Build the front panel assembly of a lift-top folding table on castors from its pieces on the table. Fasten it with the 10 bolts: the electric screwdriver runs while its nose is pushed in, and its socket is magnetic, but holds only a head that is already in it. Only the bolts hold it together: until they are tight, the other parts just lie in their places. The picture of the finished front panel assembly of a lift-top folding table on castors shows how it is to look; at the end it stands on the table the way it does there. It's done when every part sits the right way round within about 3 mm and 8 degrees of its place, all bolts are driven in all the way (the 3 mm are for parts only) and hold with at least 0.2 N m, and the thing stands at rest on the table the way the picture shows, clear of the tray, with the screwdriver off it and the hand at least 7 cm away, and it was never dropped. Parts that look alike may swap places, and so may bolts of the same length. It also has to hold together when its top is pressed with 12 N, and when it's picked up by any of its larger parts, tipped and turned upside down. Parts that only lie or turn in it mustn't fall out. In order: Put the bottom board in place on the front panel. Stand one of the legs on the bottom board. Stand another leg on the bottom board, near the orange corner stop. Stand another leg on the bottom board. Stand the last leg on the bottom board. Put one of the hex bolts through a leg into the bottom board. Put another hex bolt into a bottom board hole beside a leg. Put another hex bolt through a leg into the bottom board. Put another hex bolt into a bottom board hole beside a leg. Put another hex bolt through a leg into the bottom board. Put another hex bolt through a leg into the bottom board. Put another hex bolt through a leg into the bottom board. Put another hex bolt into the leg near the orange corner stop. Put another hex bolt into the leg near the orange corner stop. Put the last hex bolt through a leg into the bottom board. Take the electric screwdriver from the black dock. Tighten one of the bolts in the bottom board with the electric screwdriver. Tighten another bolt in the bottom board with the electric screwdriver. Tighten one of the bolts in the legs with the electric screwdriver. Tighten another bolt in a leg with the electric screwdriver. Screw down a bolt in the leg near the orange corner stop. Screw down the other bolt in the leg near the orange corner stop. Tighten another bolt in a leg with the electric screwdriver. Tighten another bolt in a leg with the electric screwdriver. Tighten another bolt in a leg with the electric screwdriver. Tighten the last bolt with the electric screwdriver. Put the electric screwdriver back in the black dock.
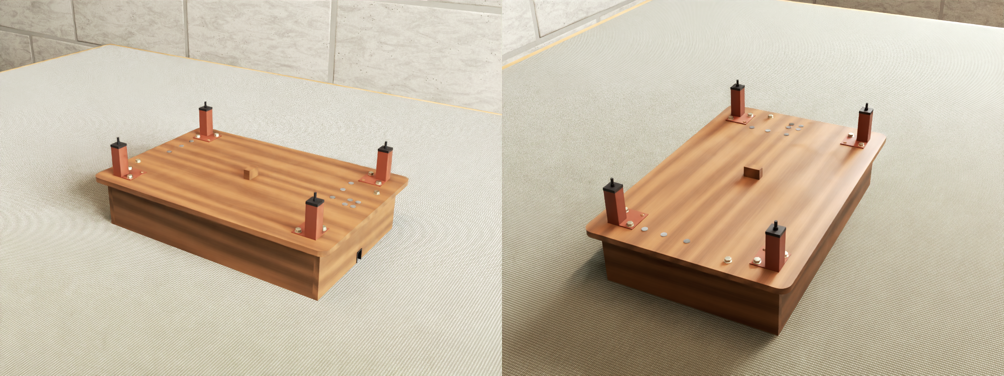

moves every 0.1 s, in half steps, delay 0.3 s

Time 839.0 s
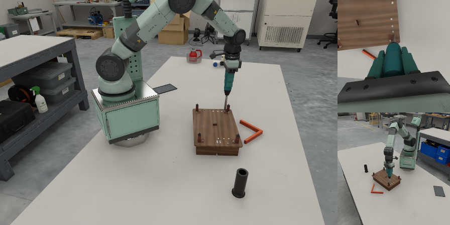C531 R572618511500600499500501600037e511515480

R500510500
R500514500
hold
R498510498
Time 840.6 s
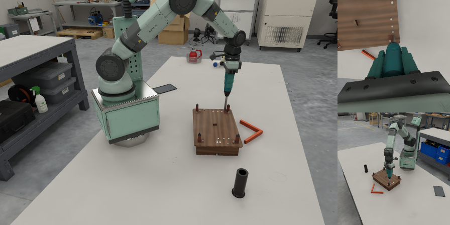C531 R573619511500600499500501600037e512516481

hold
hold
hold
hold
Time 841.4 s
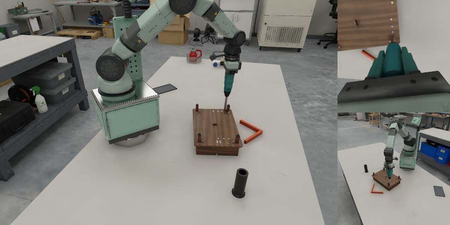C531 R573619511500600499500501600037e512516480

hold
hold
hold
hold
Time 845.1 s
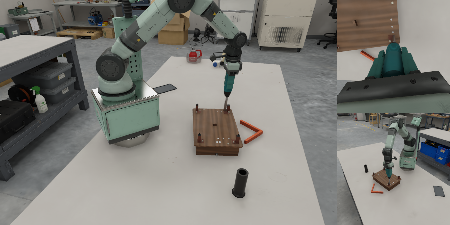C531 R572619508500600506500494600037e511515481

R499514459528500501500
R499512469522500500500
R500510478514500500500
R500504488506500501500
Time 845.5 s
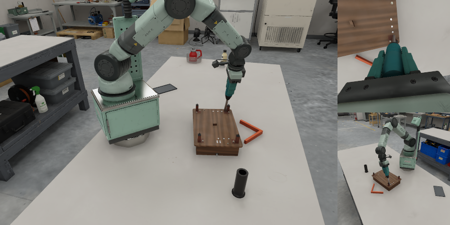C531 R573621499500595532500468595037e510518459

R499498494
R500492500
R499484504494500499500
R501482504
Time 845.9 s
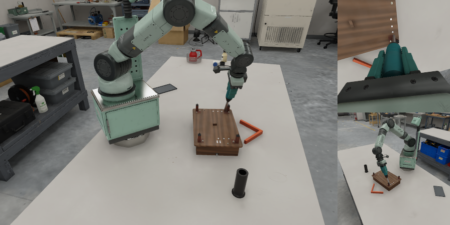C531 R572622495500591540500460591037e510520452

hold
R500496500
hold
hold
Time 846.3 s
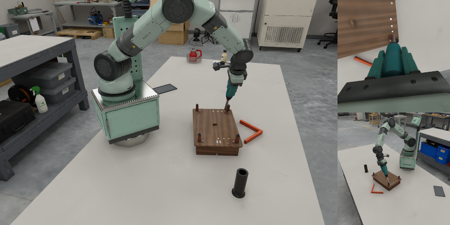C531 R572619496500593538500462593037e509518454

R500498500
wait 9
R500492502498500500500
R501480508492500501500
R501462516486498500500
R502448523480498499500
R504442525476500498500
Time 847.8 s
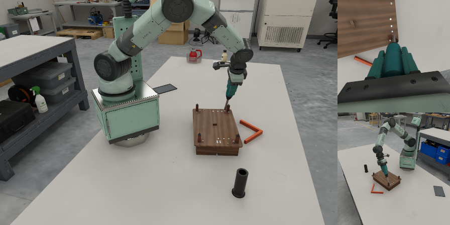C531 R572618497500594535500465594037e508517456

R508440528472502499500
R513456522472502499500
R515482519474500498500
R516502513480500499500
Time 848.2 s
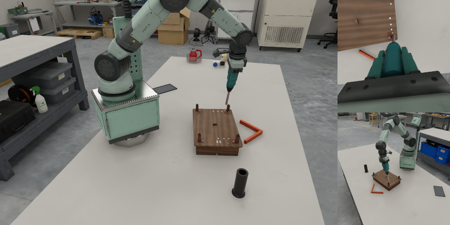C531 R573607502500598521499479598037e506511466

R513508510486500500500
R508506503492500499500
R504504503496500499500
hold
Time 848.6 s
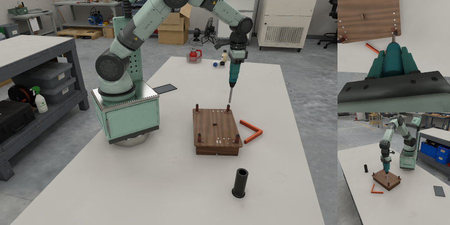C531 R577605505501600502500498600037e507511479

R500500500498500500500
R500498500
hold
hold
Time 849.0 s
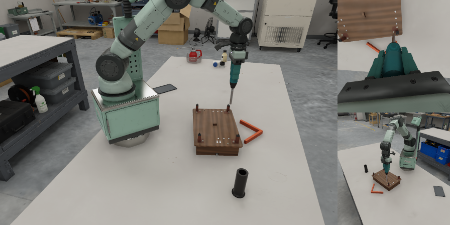C531 R577606506501600499500501600037e508512480

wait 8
R500502500
R500516500500500502500
R498532500
R498538500500500502500
R498536500
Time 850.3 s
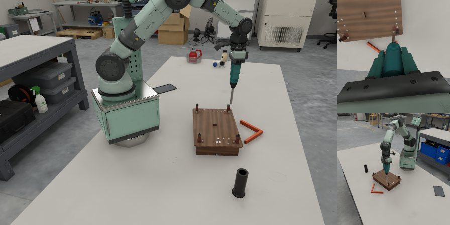C531 R577606506501600499500501600037e508512480

R500526500
R500516500
R500506500
R500502500
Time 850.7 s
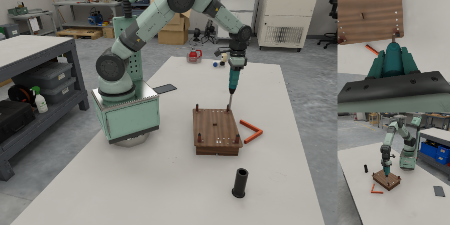C531 R577615506500600499500501600037e511516480

hold
R500500500
hold
hold
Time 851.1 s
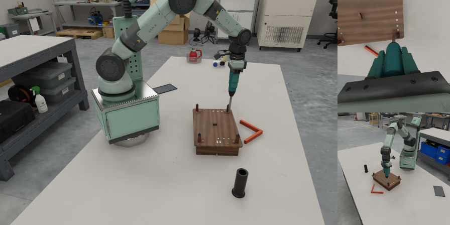C531 R577617506500600499500501600037e512516480

R500498500502502500500
hold
R500498500500500500500
hold
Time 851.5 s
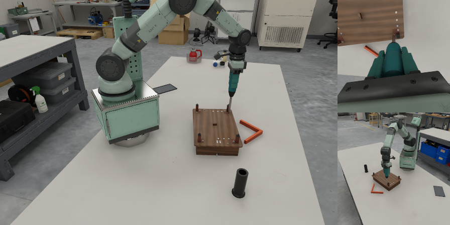C531 R577617506500600499500501600037e512516480

hold
R500496500
hold
hold
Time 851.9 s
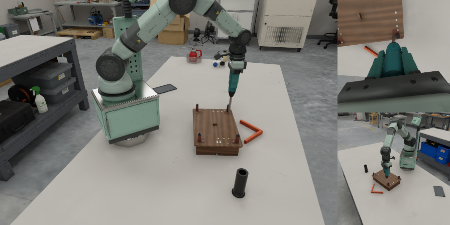C531 R577617506500600500501500600037e512516480

hold
hold
hold
hold
R498500500
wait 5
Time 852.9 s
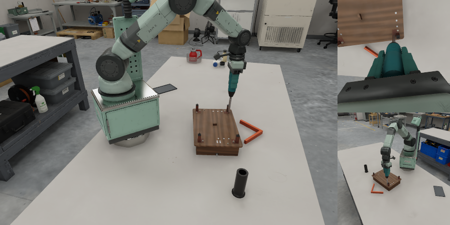C531 R576617506500600500501500600037e512516480

R500500500
R500506500
R500510500
R500514500
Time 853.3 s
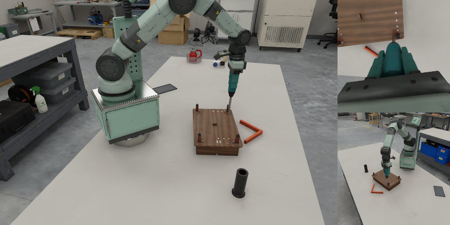C531 R577617506500600500501500600037e512516480

hold
R498510498
R500510498
R500512498
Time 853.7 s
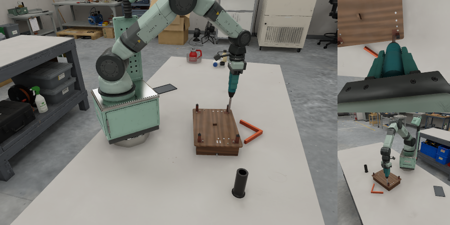C531 R577618506500600500501500600037e512517480

R498512500
R498512498
R498512498
hold
